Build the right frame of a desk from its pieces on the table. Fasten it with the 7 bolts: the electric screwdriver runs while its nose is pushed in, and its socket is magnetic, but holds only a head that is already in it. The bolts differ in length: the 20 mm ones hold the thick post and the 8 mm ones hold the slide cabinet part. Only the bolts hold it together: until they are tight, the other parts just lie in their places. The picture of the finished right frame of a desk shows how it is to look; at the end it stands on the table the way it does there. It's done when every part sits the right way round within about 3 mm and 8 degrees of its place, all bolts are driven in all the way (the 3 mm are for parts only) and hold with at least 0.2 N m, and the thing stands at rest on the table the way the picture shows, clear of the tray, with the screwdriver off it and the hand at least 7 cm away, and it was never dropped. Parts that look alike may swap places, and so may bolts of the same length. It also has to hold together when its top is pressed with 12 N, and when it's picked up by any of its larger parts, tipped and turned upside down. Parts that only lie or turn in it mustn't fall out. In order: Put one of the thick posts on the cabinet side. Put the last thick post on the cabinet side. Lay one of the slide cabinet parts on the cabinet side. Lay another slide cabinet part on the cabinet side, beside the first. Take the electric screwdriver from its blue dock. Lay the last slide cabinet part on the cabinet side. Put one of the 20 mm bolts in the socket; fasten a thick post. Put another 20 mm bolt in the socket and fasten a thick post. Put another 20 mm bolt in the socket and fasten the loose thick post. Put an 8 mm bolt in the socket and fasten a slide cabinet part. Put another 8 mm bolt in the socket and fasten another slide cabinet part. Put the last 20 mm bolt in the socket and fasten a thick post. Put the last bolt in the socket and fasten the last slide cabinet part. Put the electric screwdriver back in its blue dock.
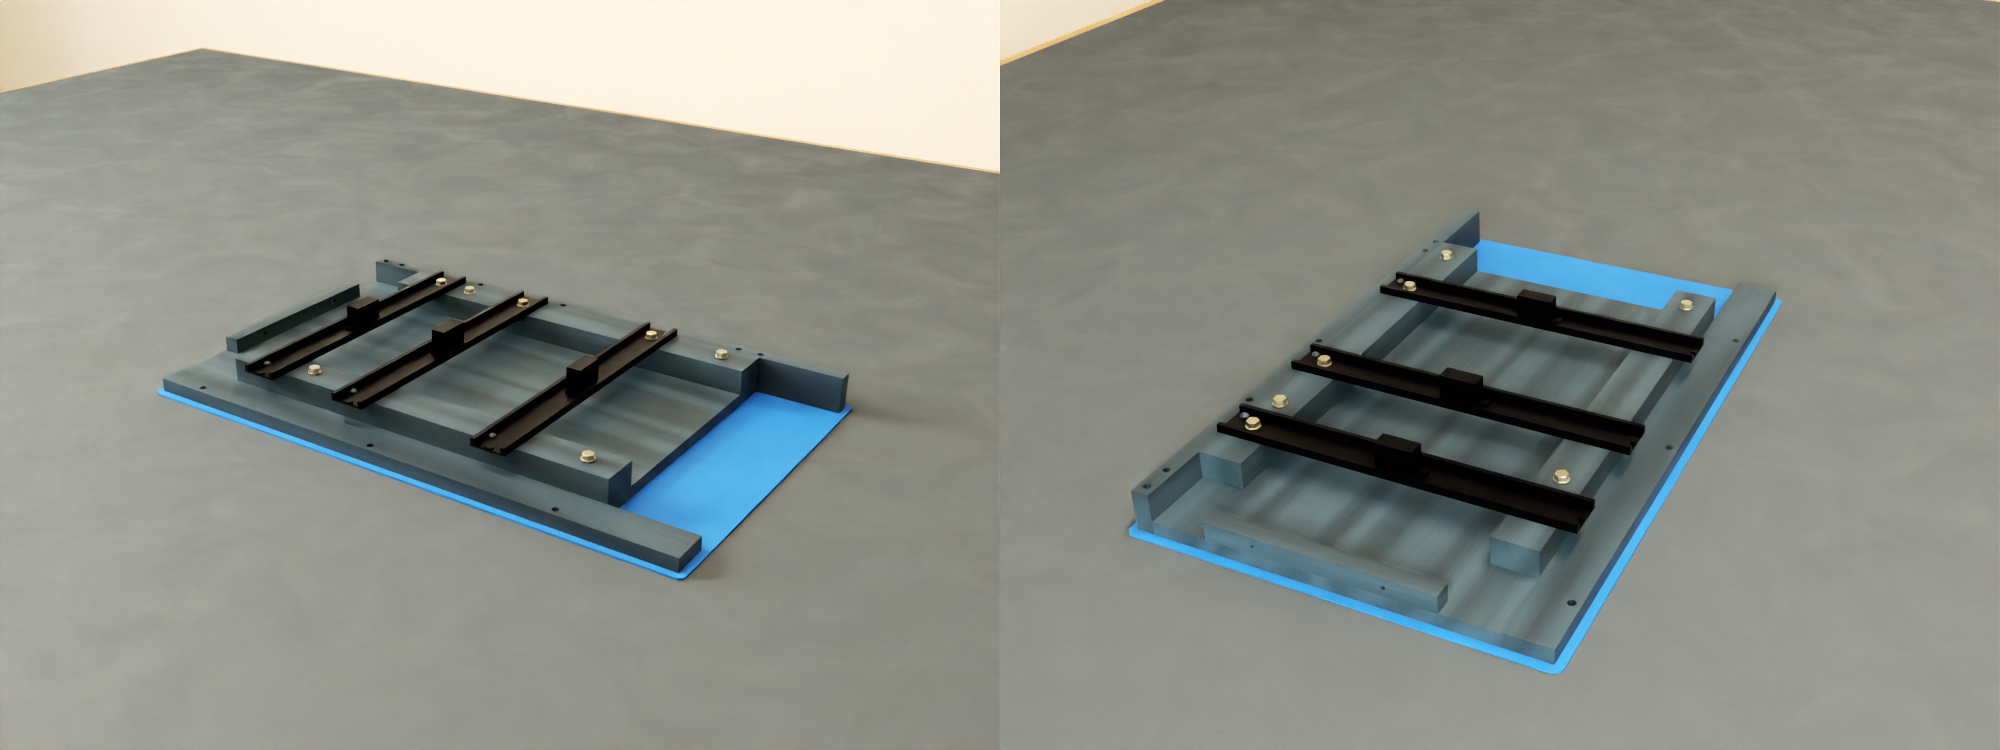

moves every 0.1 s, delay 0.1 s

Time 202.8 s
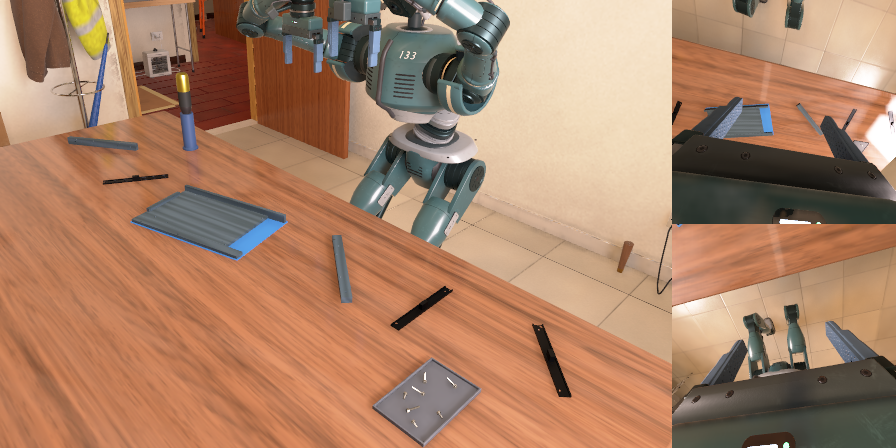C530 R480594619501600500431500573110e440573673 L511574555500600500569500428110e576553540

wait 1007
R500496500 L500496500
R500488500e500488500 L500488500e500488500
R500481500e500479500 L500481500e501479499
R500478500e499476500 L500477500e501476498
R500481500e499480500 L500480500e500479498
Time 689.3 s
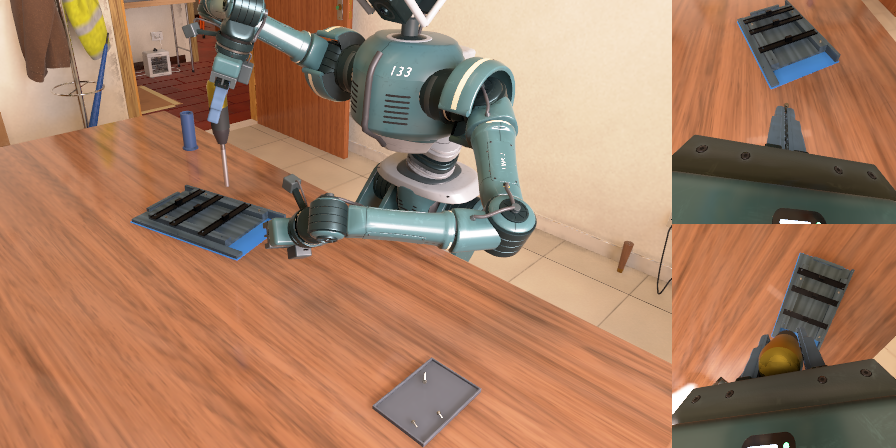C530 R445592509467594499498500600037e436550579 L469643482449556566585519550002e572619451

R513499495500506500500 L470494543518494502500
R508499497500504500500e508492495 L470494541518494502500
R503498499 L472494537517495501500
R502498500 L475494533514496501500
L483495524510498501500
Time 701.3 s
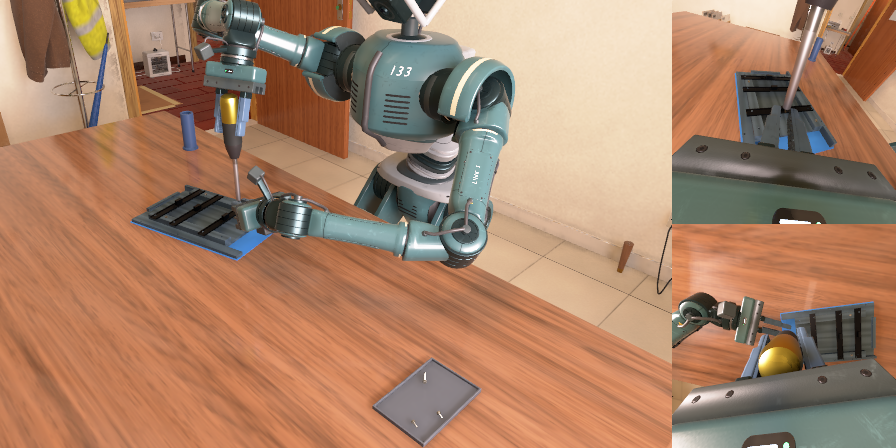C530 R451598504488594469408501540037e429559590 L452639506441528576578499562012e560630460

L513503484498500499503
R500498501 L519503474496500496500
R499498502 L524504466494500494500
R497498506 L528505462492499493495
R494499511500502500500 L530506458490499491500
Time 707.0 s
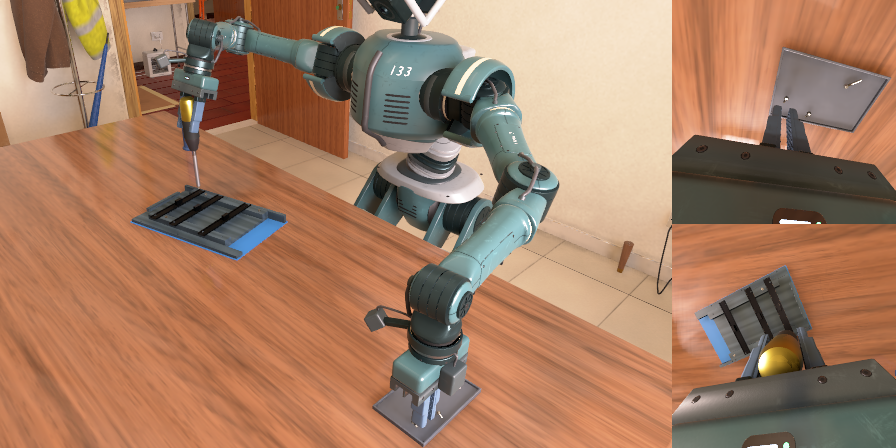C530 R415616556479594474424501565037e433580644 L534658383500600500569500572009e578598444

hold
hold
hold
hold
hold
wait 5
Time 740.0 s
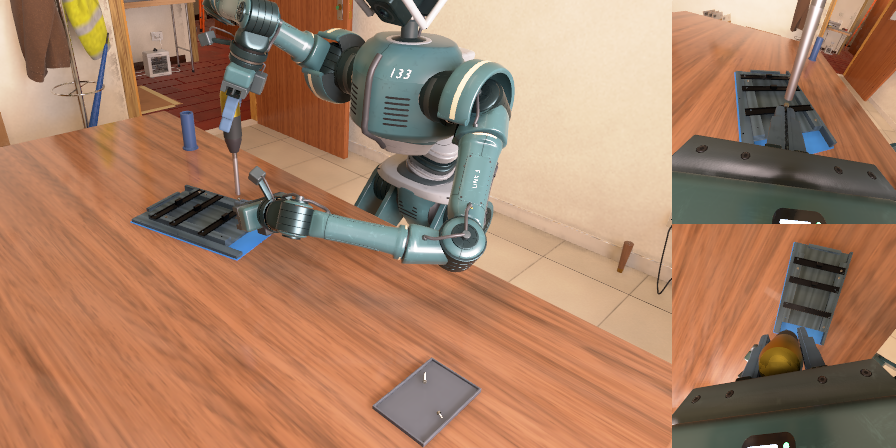C530 R449596507466594502505500600037e440548577 L451639508440528575578499562002e559633461

R501503500 L500499500
R500502500
R500500499
R501500499
R502500500
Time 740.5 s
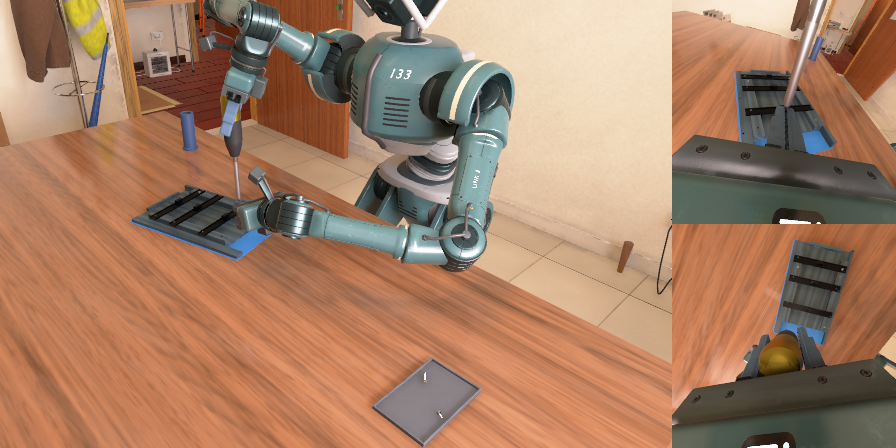C530 R449598507466594502505500600037e440548576 L451639507440528575578499562002e559633461

R501500501
R499500502
R498500501
R498500500
R499500499500495500500
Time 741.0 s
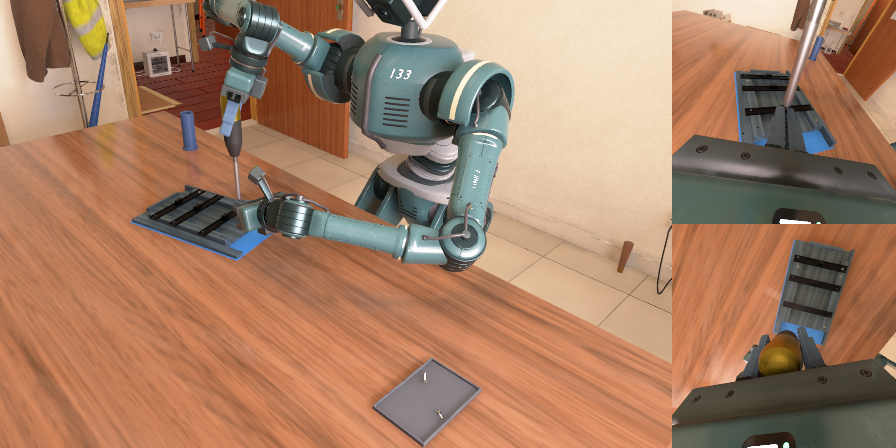C530 R448598507467594501505500600037e439548577 L451639508440528575578499562002e559633461

R501501498500487500500
R502501498500478501500
R502500497500471500500
R501500497500468500500
R502500497500466500500e490507515
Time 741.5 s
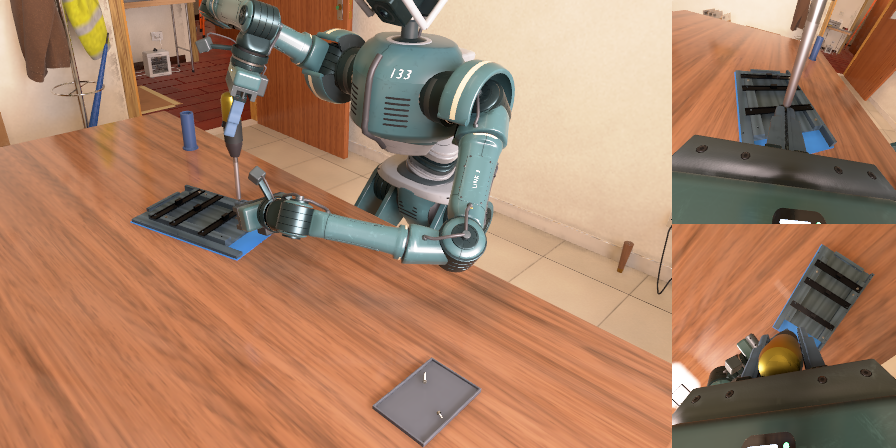C530 R449598506469594487462500593037e436551582 L451639507441528575578499562002e559633461

R503500497500466499500 L500499500501500501500
R503501498500466499500
R503500498500467499500 L500500500
R503499498500468500500
R504499498500470500500
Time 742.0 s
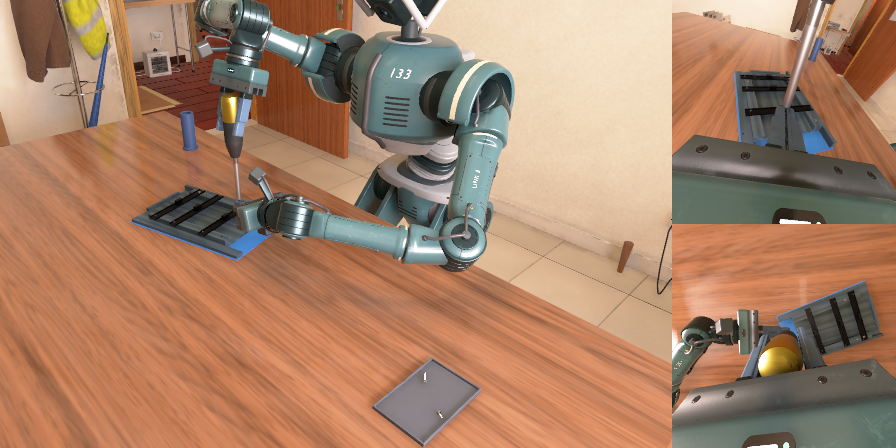C530 R451598504483594471414500552037e430557589 L451639508440527575578499562001e559633461

R504500499500474499500e495508507
R502500499500485499500
R501500500500497499500
R500500500500505499500
R500500501500509500500 L500499500
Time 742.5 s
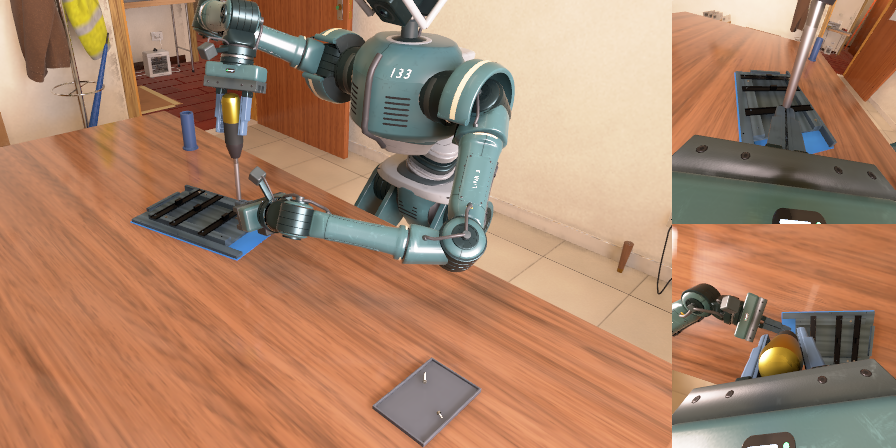C530 R451598504489594468405500532037e429559591 L451639507440527575578499562001e559633461

R500500501500509500500
R500499500500508499500
hold
R500500500500498500500
R500500501500496499500
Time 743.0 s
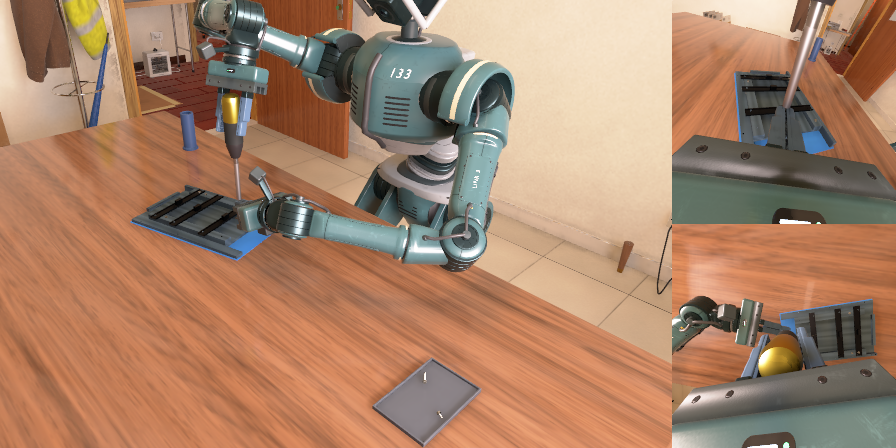C530 R451598504486594469409500541037e430558590 L451639507440527575578499562001e559633461

hold
hold
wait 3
R501499500
hold
hold
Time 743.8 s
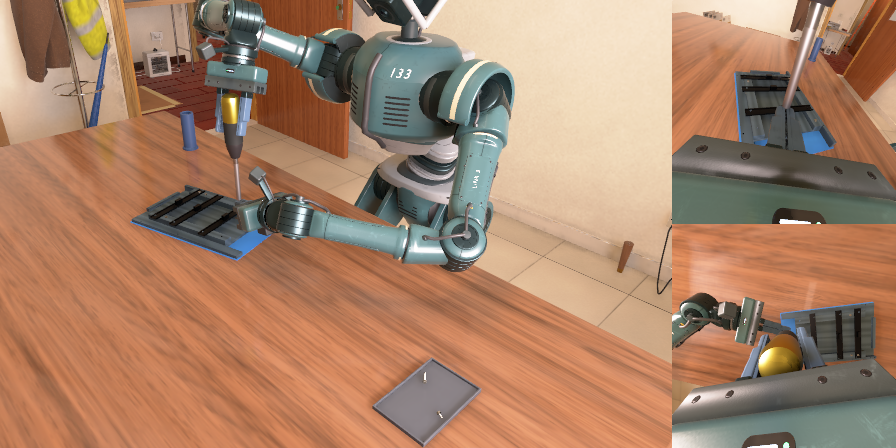C530 R451598504487594469408501539037e429559590 L451639508440527576578499562001e559633461

hold
hold
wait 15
R501499501 L500500500499500500514
L500500500499500500511
L500500500500500500500
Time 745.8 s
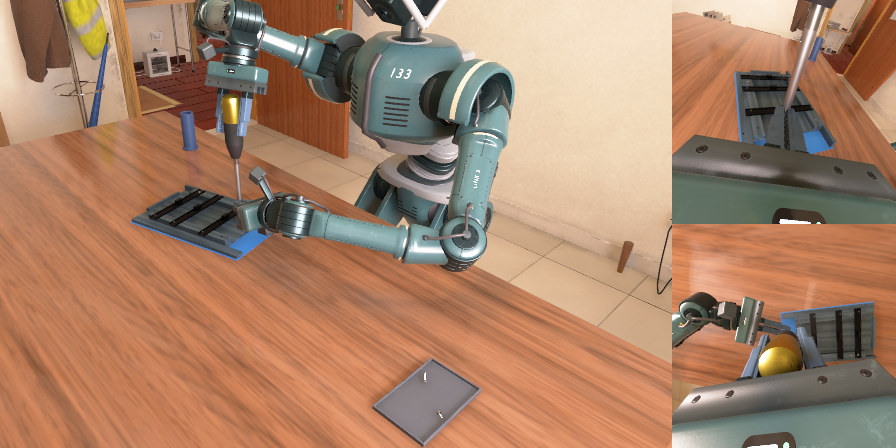C530 R452599504488594469408501539037e429559590 L451639507440528575578499562012e559633461

hold
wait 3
L500500499
L503500496
L508501490499500500500
R500498501 L514502483497501500500
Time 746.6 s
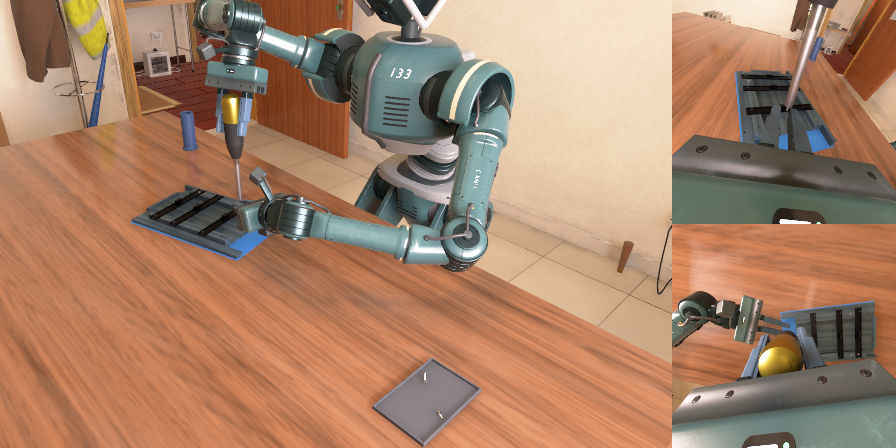C530 R451599504488594469408501539037e429559590 L453639505440528575578499562012e561633460

L521503477494501499500
R498498504500501501500 L526504472490502498500
R496499509500502501500 L530506465486503498500
R492501515500503500500 L532507461483504497500e524478484
R489503522500504499500 L533506460482505497500
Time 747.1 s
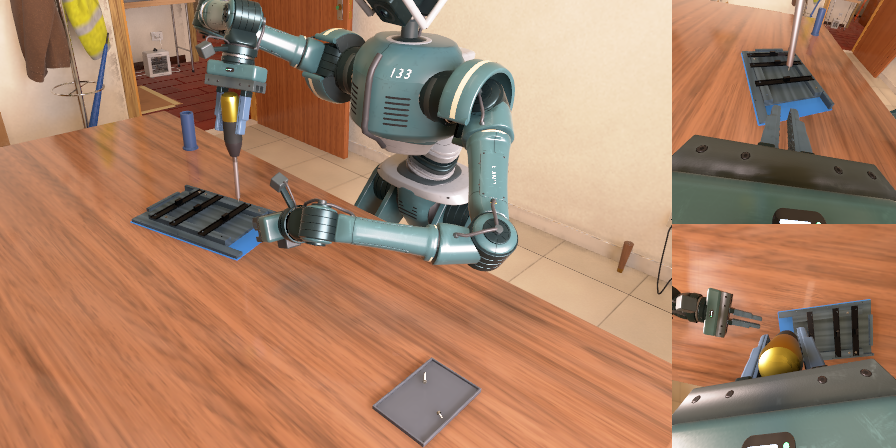C530 R449599508486594469409500542037e428559594 L467642488445546570581510558012e573625453

R487505527501505499500 L534504461483506497500
R484508531501506500500e496506532 L536504460483506496500
R482510533500507500500 L536505460483506496500
R481509533500507500500 L536507460483507495500
R482509533501507500500 L536507460483507495500
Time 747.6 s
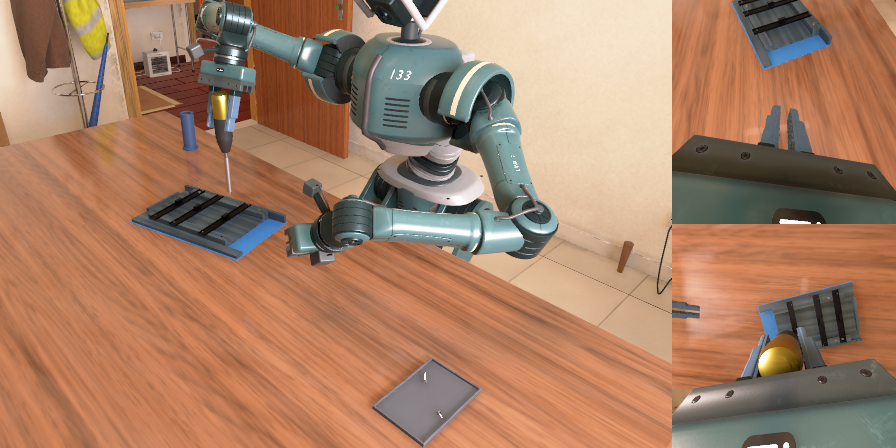C530 R440604525484594471415501552037e426565612 L487645466456570556588521543012e585615449

R483509535501507500500 L537508460484507495500
R483508536500507500500 L537506459484508495500
R483507533500506500500e505511536 L535504460484509494500
R484509529500506500500 L535503458484509493500
R488510524500505500500 L536504457485509493500
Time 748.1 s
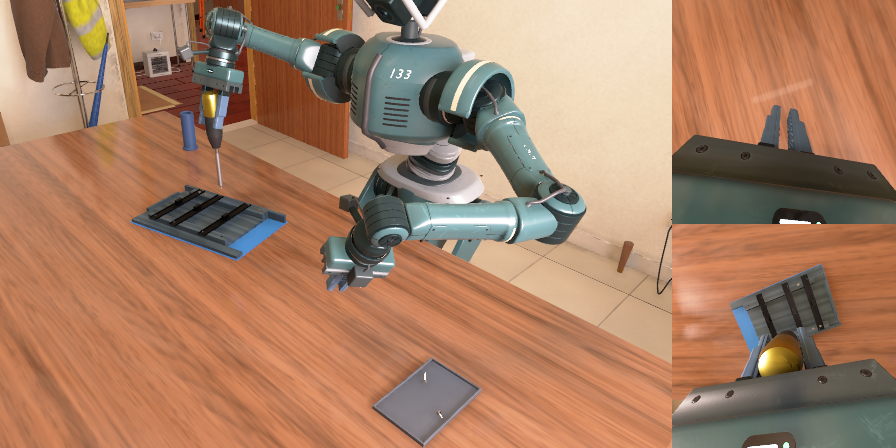C530 R431609543480594473422501562037e429572631 L507648443471588538595522521012e593607448

R492512519500504500500 L536505458485509493500
R494512512 L536504460485509493500
R497510507500501500500 L536503461486509492500
R499506503 L536503459486509492500
R500504501 L536504459487509492500
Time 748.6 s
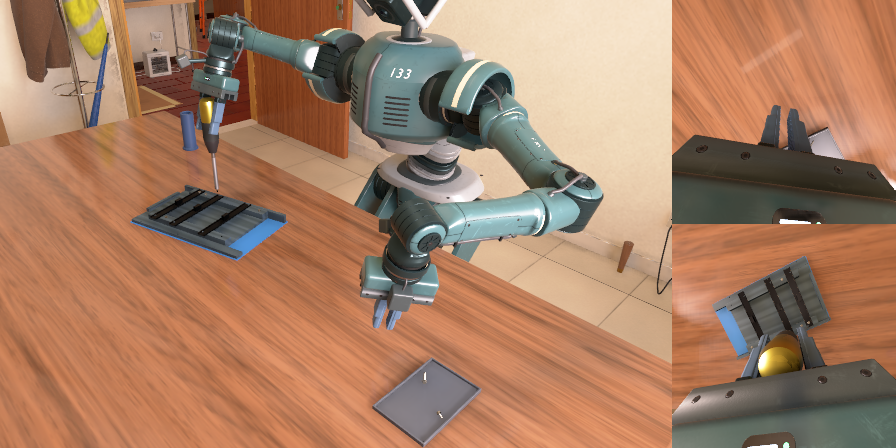C530 R428615550479594474424501565037e431576638 L526650420488598515599512499012e599602448

L533505463488509492500
L526508470490507493500
L517512480494505495500
L510514489496503497500
L503513495
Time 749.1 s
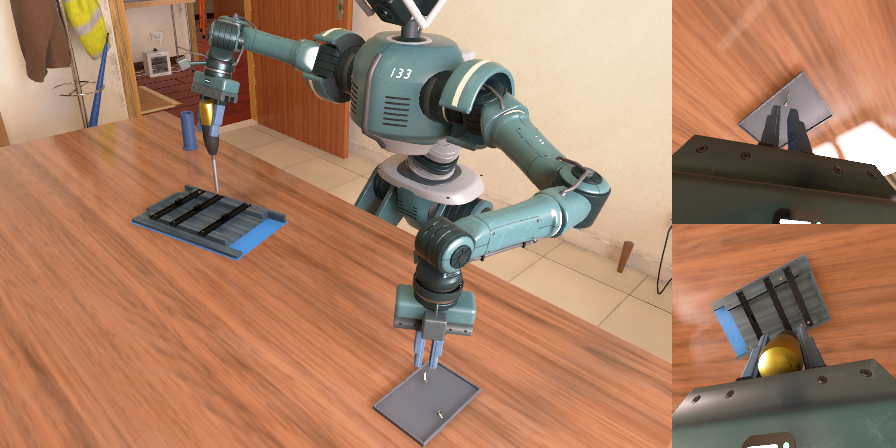C530 R428616550479594474424501565037e431577638 L539656405500600501599500486012e601602448

L499508498
L499504499
L500501500
hold
hold
hold
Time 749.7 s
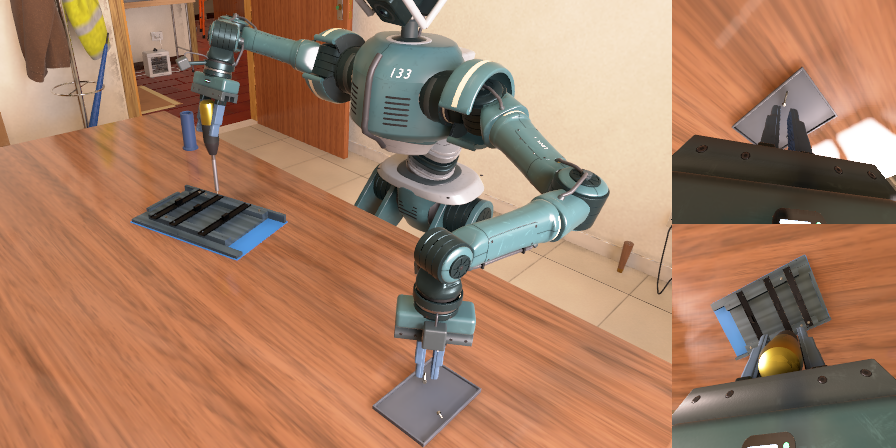C530 R428616550479594474424501565037e431577638 L539658405500600500599500486012e600602448

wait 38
R500500500
R500502499
R499504499
R499504500
R499503501
R500502500
